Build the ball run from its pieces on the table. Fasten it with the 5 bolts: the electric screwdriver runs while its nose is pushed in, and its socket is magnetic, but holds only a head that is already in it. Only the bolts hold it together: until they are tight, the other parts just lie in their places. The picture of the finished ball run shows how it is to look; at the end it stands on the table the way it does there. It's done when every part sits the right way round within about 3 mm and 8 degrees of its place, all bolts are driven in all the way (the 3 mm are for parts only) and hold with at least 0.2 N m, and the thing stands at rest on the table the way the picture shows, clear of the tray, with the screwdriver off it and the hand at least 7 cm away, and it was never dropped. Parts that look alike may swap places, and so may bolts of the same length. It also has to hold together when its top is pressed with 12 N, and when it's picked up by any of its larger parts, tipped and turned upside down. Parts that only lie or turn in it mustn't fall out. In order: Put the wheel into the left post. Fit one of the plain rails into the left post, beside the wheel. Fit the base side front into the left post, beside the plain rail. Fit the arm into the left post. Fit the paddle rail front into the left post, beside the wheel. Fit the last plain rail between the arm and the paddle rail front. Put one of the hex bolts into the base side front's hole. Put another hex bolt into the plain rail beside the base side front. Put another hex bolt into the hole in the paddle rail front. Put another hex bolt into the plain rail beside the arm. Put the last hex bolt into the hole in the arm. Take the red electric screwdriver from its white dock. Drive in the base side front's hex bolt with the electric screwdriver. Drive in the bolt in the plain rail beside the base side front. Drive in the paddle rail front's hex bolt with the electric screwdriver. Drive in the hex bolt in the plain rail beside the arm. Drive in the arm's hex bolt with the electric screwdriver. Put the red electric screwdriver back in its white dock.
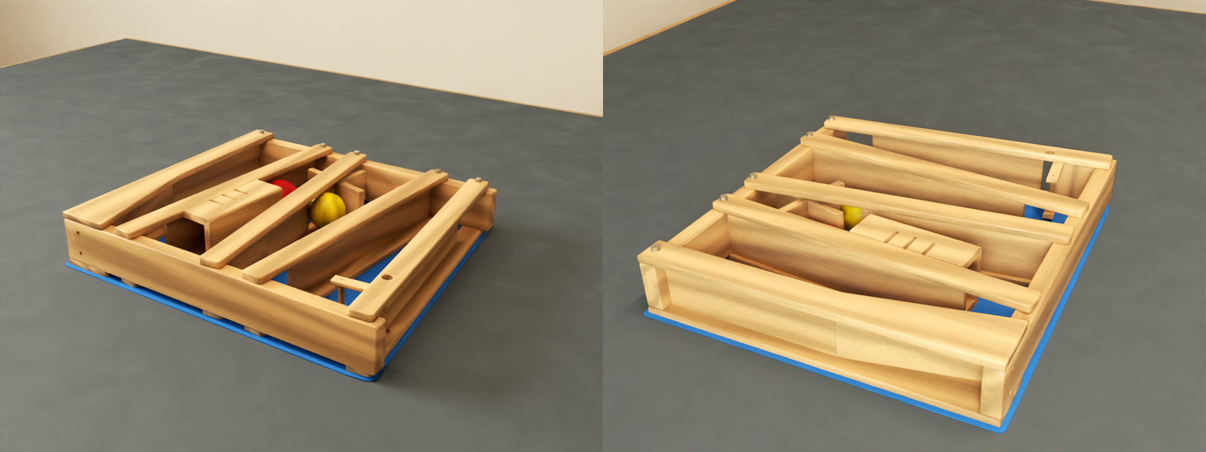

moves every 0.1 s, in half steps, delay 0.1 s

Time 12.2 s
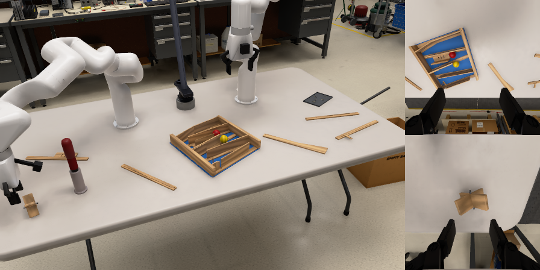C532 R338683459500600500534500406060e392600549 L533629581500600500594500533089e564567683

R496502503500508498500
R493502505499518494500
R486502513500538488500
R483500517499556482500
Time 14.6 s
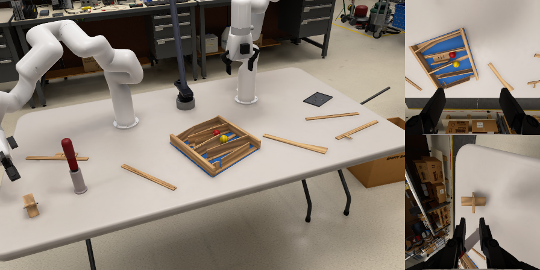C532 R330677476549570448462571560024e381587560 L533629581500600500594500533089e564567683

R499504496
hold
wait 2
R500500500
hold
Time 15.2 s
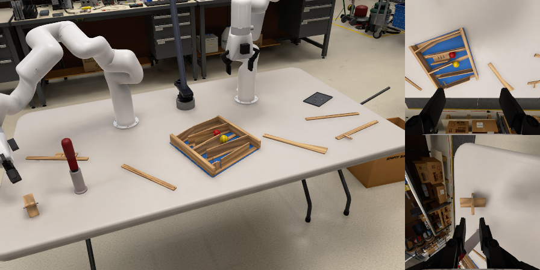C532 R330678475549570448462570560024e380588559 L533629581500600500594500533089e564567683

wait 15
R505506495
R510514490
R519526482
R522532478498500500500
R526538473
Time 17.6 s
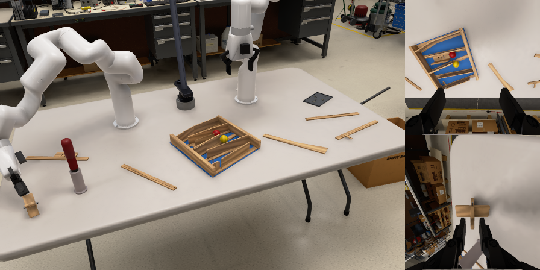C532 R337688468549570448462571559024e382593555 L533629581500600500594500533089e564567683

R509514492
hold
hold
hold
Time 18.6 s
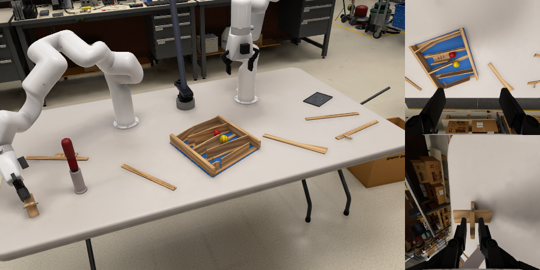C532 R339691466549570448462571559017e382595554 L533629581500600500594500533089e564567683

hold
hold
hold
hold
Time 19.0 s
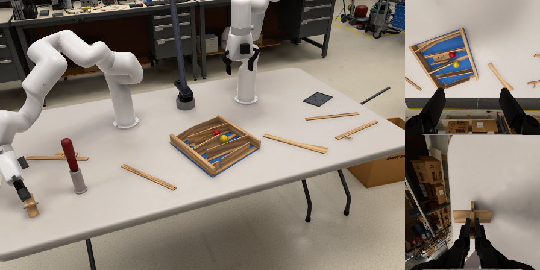C532 R339691466549570448462571559007e382595554 L533629581500600500594500533089e564567683

R500496500
R500490500
R500476500
R500460502
R500448500e511480514
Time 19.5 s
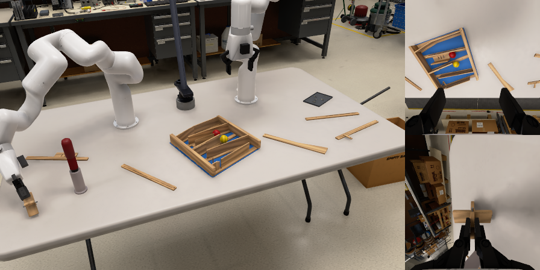C532 R339689466549570448462571560007e382593554 L533629581500600500594500533089e564567683

R500446500
R500452498
R496462501
R500480500
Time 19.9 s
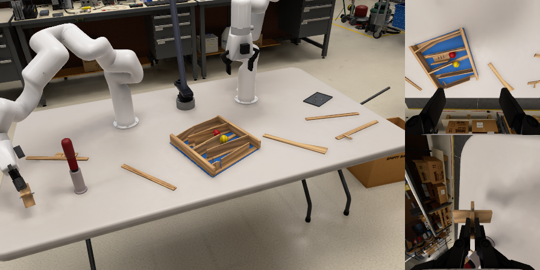C532 R339678466549570448462571559007e384589558 L533629581500600500594500533089e564567683

hold
hold
hold
R500500500
hold
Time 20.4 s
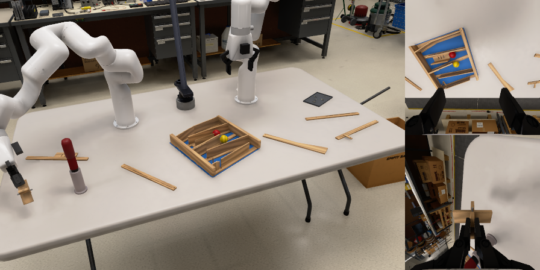C532 R339676466549570448462571559007e384588558 L533629581500600500594500533089e564567683

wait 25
L500500500500500500460
R506492501 L499500496503492504460
R513484504 L499498492508482509460
R528464507502498500500 L499496486513468516460
R541448511506498497500 L498494478517454525460
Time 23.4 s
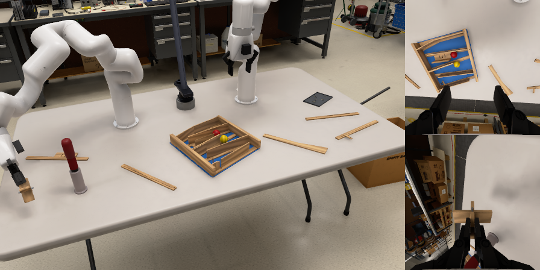C532 R341674466549570448462571559007e385587560 L532629580496600503591503541069e563566682

R557430512506498497500 L500494467519438535460
R562426517508498497500 L501490463518430543465
R562422519507498495500 L499488460515426546500
R560420517507496495500 L498488458507426548500
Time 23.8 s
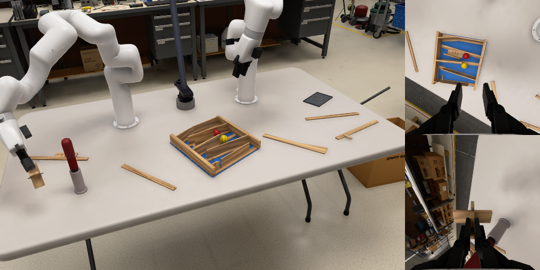C532 R352659469551571451463570562007e390578569 L532627573467594508561515577032e560565675

R562420517507496495500 L498490456501426549500
R562418515508496497500 L500488457495426550500
R562416515508498497500 L498490456488430547500
R560412515508498497500 L496496458485436541500
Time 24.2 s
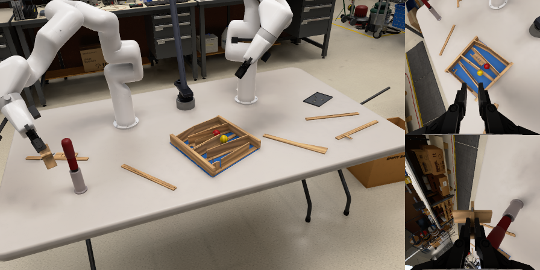C532 R365643473554571456464567565007e393571581 L532624564439578483507526596020e562566679

R559416513508498497500 L489506461487450529500
R563416513507496495500 L482516467490464520500
R570428516507496495500 L475522474492480512500
R575444523509496494500 L476524480495490505500
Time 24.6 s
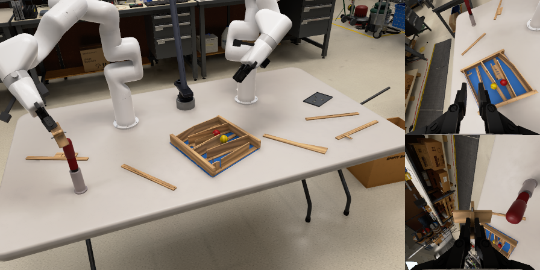C532 R378625476557572460465565567007e392566593 L529626556435563458471531591020e564567686

R585464529509498494500 L479516488
R590478534509498494500 L489510494
R597486539511496494500 L495502497
R597492539511496494500
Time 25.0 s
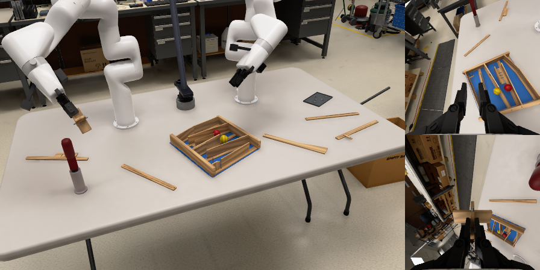C532 R396618482561572465467562571007e389565604 L526629554436562455468532589020e564567683

R599494539511496494500e481500538
R599496539511496494500
R595496543511496494500
R593498550511496494500
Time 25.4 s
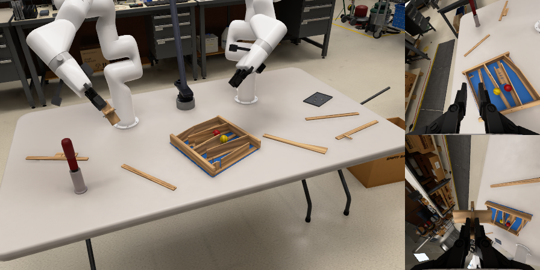C532 R416617491564572473468558575007e386564613 L526629554435562455468532589020e564567683

R591500554511496494500
R589502555511496494500
R592502556513496492500
R591502552511498494500
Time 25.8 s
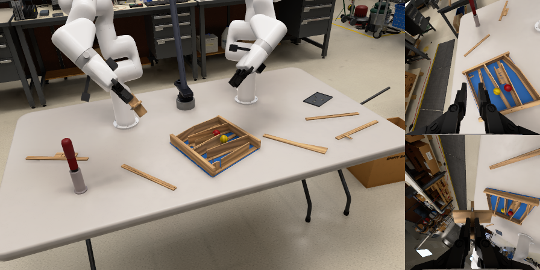C532 R436617502568571481468553579007e383565619 L526629554435562455468532589020e564567683

R593502552511498494500
R593500554511496494500
R588504557513496494500
R587510561511496494500
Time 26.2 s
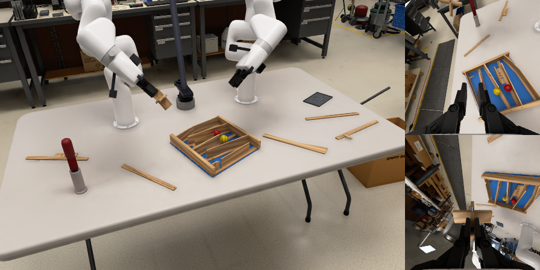C532 R455617513572569488468547582007e382566622 L526629554436562455468532589020e564567683

R582518560511498494500
R584524560511498494500
R580528556511496494500
R578534561513496494500
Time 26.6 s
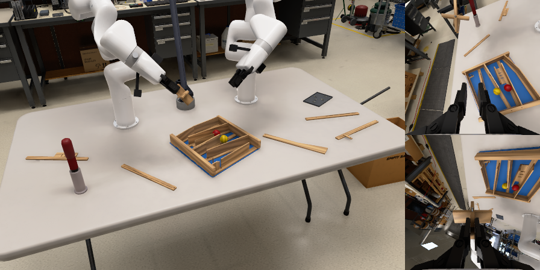C532 R472621526575566495469542585007e382566624 L526629554436562455468532589020e564567683

R576536559513498494500
R576530559511498494500
R573530552509496496500
R562528539508498497500
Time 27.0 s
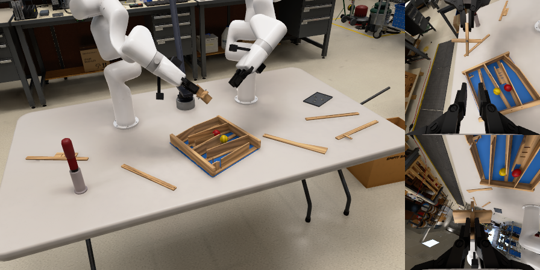C532 R489628538577564503468535588007e384565622 L526629554436562455468532589020e564567683

R549526525
R537522513502500498500
R523518504
R513510502
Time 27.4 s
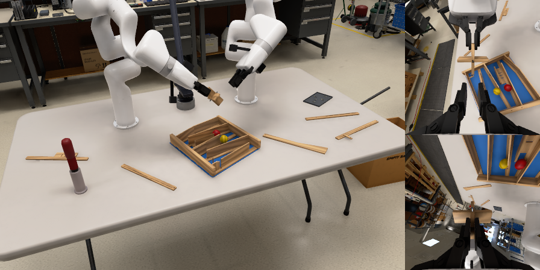C532 R498633543578563505468532589007e388564618 L526629554436562455468532589020e564567683

R506504499
hold
hold
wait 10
L495506497
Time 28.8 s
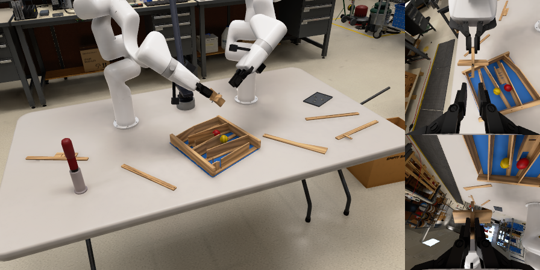C532 R499634543578562505468533589007e389564616 L526629554436562455468532589020e564567683

L488514492
L477528484500498498500
L469536477
L465542476
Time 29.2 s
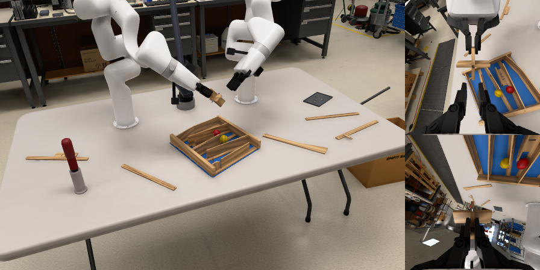C532 R499634543578562505468533589007e389564616 L522633551436562454468533589020e563566680

L467536476
L469528477
L474524482
L485514486
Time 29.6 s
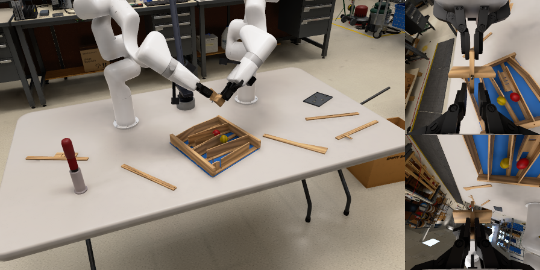C532 R499634543578562505468533589007e389564616 L516640546436562454468533589020e559564671

L491510494
L495504497
hold
hold
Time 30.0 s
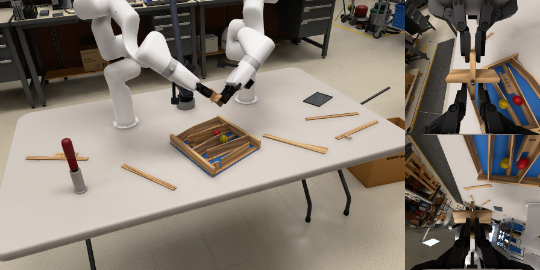C532 R499634543578562505468533589007e389564616 L514642545436562454468533589020e557564668

L500500500500500500480
hold
hold
hold
hold
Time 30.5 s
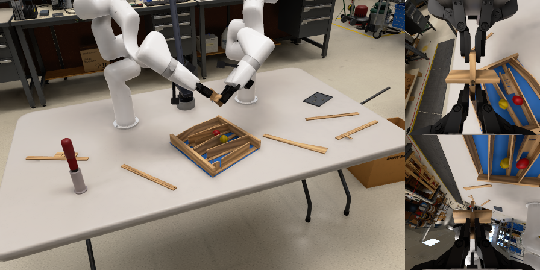C532 R499634543578562505468533589007e389564616 L514642545436562454468533589008e557564668

hold
hold
hold
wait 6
R500500500500500500515
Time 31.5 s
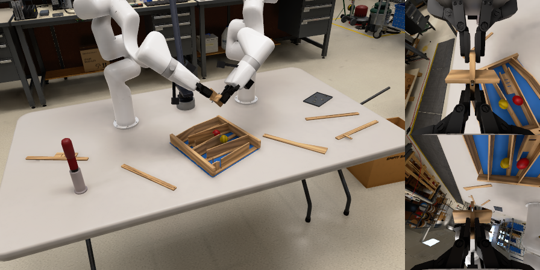C532 R499634543578562505468533589007e389564616 L514642545436562454468533589007e557564668

R500500500500500500512
hold
hold
R498498500
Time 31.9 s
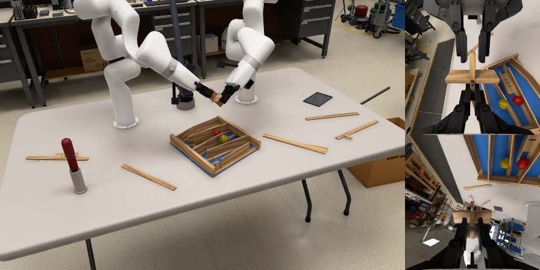C532 R499634543578562505468533589019e389564616 L514642545436562454468533589007e557564668

R494494499
R482484499
R465472498e469506518
R449460497
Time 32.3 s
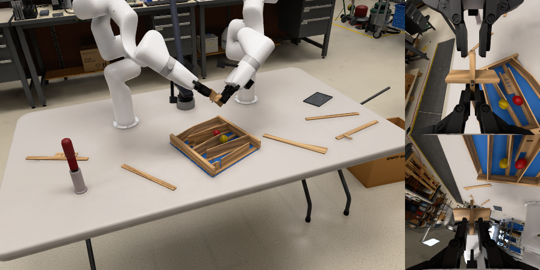C532 R497632543578562505468533589019e388564618 L514642545436562454468533589007e557564668

R438454497
R441454499
R457464496
R475478498
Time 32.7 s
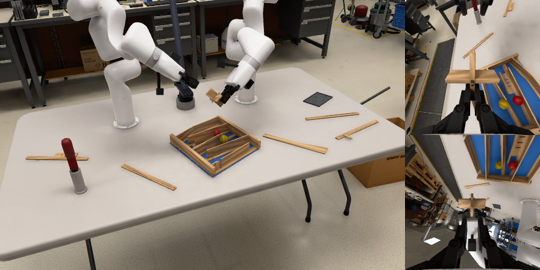C532 R485623543578562505468533589019e379567624 L514642545436562454468533589007e557564668

R489490498
hold
R500500498
hold
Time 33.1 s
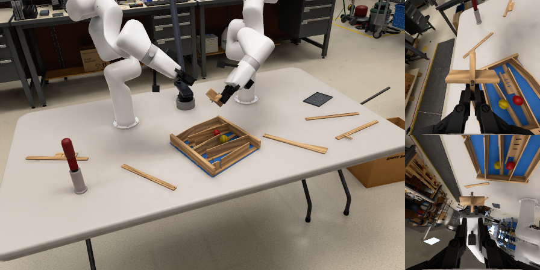C532 R483621542578562505468533589019e378567626 L514642545436562454468533589007e557564668

hold
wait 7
R498500500500500500516 L500500502
R489504496500502502500 L501504506503508495500
R476510490499502504500 L502510510504516491500
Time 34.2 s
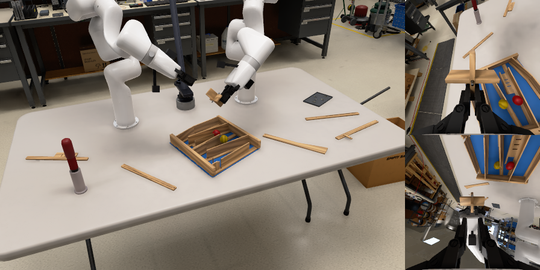C532 R483621542578563505468533589019e378567626 L514642545436562454468533589007e557564668

R452520484499504508500 L505522513509530484500
R432528482500506510500 L508536521512544475500
R416532477501510514500 L511546528512556467500
R412532478501510516500 L514554534511564461500
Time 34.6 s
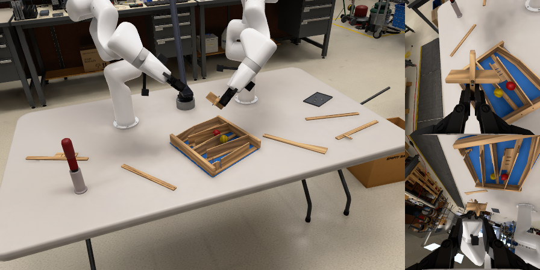C532 R471626539574567502470531590035e377568629 L515648549437574474496530595007e555564664

R403534471499510516500 L516558534508570458500
R398536466499510516500 L518558529504570455500
R399536470501510518500 L518558529498568456500
R398538474501510518500 L516558530492570455500
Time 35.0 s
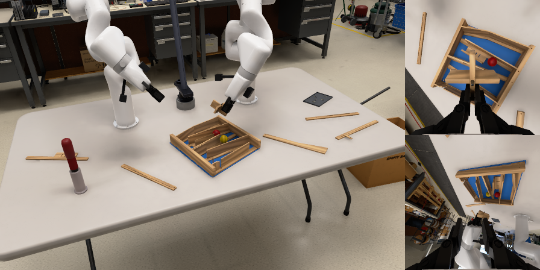C532 R451633532566575496473528592035e377570634 L518660556458591504548519585007e549565654

R397538482503510518500 L516558532486570458500
R396536489503510516500e503504514 L514554530483568461500
R397534491501510518500 L513552526482558467500
R399534490501510518500 L507548517483544477500
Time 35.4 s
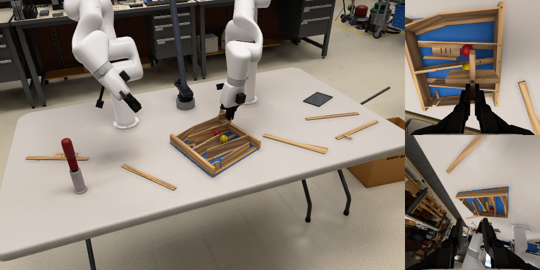C532 R429641529557582493477524594035e378570637 L522671562489599507586506550007e546566652

R397536493503508518500 L505544513489528486500
R391538494503510516500 L501532508492516491500
R393536493503510516500 L501520504
R396536497503510518500 L498512502
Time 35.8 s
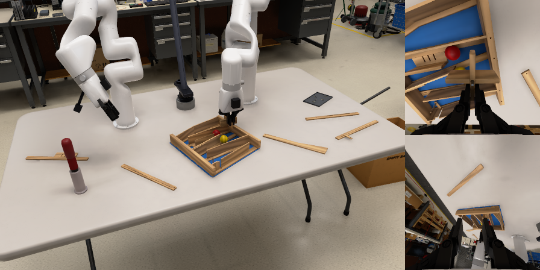C532 R407648527546588490481520596035e381570637 L523679564499600501594500533007e546566653

R403538502505510517500 L500504500
R397542503505510517500
R399542506505510515500
R400536508503510516500
